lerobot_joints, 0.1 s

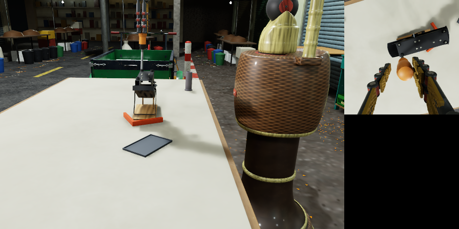R joints 3 18 13 92 0 56 8, 624 -30 368, 0 0 -100, 19 98 0, 50. Torso joints 292. Base. Camera 455 1289 400, 3 -95 -31, -100 -3 1
{"j1.pos": 3.2, "j2.pos": 18.0, "j3.pos": 13.4, "j4.pos": 92.5, "j5.pos": 0.4, "j6.pos": 55.7, "j7.pos": 7.7, "grip.pos": 38, "t1.pos": 291.6, "forward.pos": 0.0, "left.pos": 0.0, "turn_left.pos": 0.0}

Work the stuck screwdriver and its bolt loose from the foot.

{"j1.pos": 3.6, "j2.pos": 18.0, "j3.pos": 13.6, "j4.pos": 92.4, "j5.pos": 0.3, "j6.pos": 55.7, "j7.pos": -2.8, "grip.pos": 38, "t1.pos": 291.6, "forward.pos": -0.1, "left.pos": 0.0, "turn_left.pos": 0.0}
